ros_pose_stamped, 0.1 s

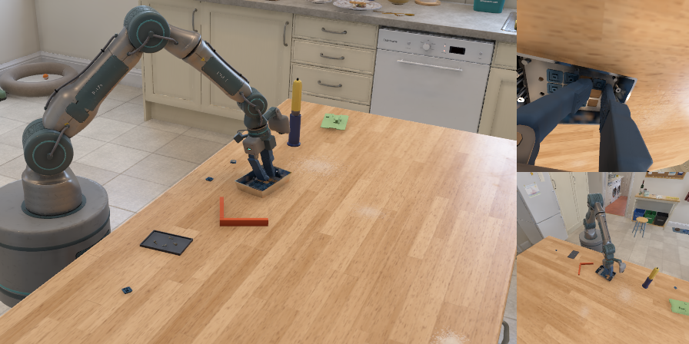R 476 461 21, 17 19 -97, 18 96 22, 19. Base. Camera 1196 -1203 914, -37 82 -44, 90 43 3
pose: {position: {x: 0.4763, y: 0.4615, z: 0.0214}, orientation: {x: 0.097, y: 0.987, z: 0.102, w: 0.078}}
gripper: {position: 0.0189}
base: {forward: 0.0000, left: 0.0000, turn_left: 0.000}

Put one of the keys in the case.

pose: {position: {x: 0.4758, y: 0.4620, z: 0.0217}, orientation: {x: 0.097, y: 0.987, z: 0.102, w: 0.077}}
gripper: {position: 0.0213}
base: {forward: 0.0000, left: -0.0002, turn_left: 0.000}
